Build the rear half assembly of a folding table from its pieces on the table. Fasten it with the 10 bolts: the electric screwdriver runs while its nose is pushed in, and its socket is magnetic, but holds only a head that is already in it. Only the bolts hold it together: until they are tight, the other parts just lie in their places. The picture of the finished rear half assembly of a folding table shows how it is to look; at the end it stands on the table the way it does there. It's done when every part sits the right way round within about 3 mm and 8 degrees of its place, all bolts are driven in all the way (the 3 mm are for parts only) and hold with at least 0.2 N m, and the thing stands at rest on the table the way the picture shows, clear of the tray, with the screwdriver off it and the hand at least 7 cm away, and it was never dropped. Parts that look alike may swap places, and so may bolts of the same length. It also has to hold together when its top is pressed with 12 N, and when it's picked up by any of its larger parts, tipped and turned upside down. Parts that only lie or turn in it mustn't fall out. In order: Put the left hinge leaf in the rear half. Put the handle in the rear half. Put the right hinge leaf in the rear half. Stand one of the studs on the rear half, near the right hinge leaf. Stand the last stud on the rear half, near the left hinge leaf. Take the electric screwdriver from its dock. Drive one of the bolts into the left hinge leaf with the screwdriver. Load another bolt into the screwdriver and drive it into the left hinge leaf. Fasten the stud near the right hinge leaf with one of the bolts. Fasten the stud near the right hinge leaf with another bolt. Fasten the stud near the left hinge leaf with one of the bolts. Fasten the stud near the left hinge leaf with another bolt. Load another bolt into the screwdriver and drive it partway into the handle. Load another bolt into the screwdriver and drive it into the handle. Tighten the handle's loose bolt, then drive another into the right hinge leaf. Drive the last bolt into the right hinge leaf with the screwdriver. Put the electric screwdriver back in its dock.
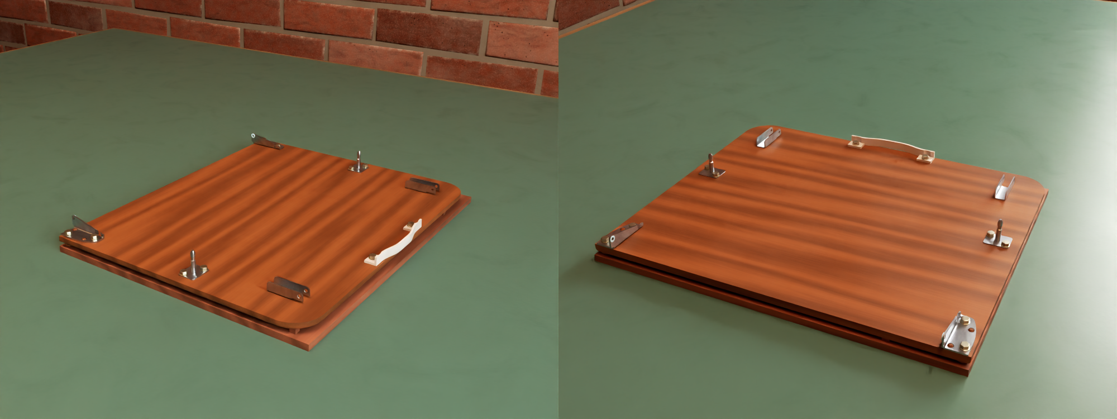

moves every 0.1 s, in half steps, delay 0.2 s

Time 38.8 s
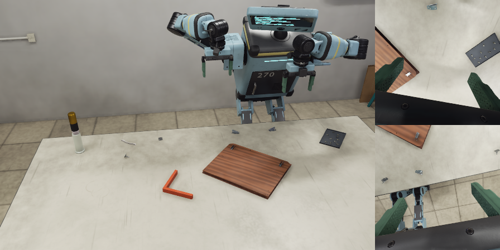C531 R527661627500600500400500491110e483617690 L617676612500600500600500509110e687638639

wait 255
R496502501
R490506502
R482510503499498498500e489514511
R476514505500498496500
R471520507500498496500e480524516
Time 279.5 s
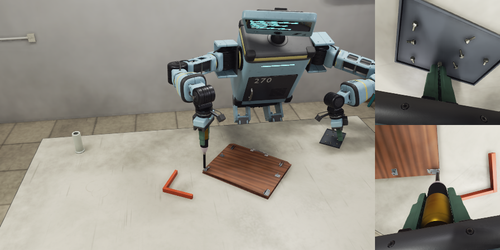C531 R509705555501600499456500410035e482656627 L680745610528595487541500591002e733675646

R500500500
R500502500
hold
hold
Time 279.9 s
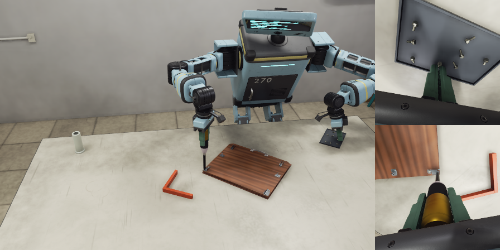C531 R509706555501600499456500410035e481657627 L680745610528595487541500591002e733675646

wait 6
R502498499
hold
R502502499
R500504500
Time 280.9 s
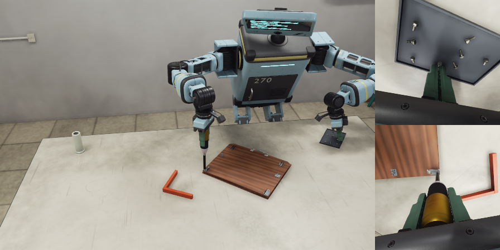C531 R509706555501600500456500410035e482657627 L680745610528595487541500591002e733675646

R500504500
hold
R500504500
hold
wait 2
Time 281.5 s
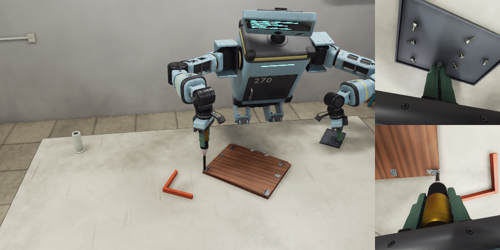C531 R509707555501600499456500410035e481657627 L680745610528595487541500591002e733675646

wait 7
L500498500
L500484500
R499508498 L493466498499500503500
R499512498 L477446490500498511500
R500514500 L460438479498494518500
L435444469498490529500
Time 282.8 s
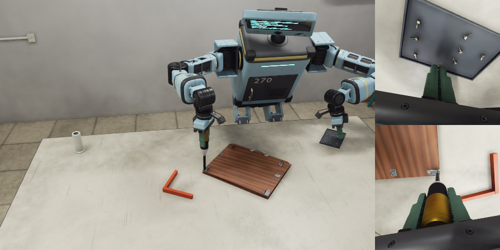C531 R509707555501600500456500410035e482657627 L678738610525596487541502591002e734672646

R500510500499500498500 L412454461499488537500
L400464457499488541500e475496469
R499510498 L398472458499488543500
L402472456501488542500
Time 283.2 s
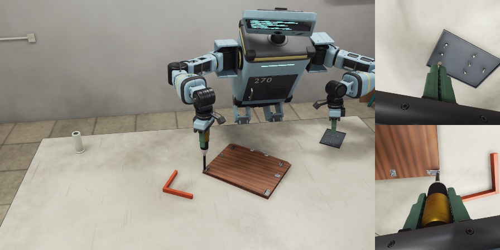C531 R509708555501600499456500410035e481657627 L660727602501599487531512594002e730670641

L406470455503488542500
R502510499 L406466455504488544500
L406466455504488544500
L407468452506488543500e466516472
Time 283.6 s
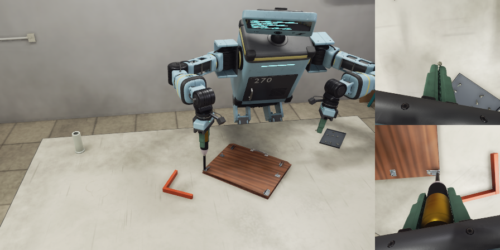C531 R509708555501600500456500410035e482658627 L639720593471595489518517597002e723673634

R500512500 L407472452508488542500
L405470453508490542500
L406470455509490541500
L408468456511490541500
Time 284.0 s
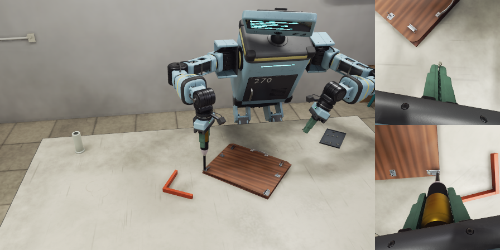C531 R509708555501600499456500410035e481658627 L616712582441580490503514599002e714678628

L411468457511492541500
L415470458511494539500
L424474463511494534500
R500510500 L442480473507496525500
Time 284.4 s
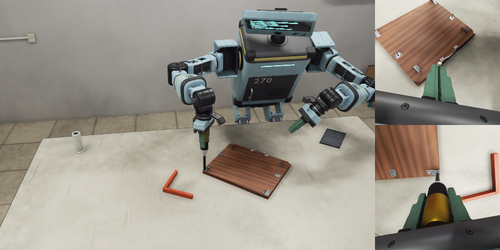C531 R509708555501600499456500410035e481658627 L597705573421561493495504600002e702685623

L463488482504496516500
L484496491503498507500
R502512499 L497500497
hold
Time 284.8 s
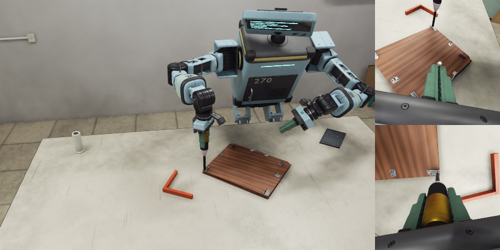C531 R509708555501600499456500410035e481658627 L590703570415553494492500600002e695688621

R499510498
hold
hold
hold
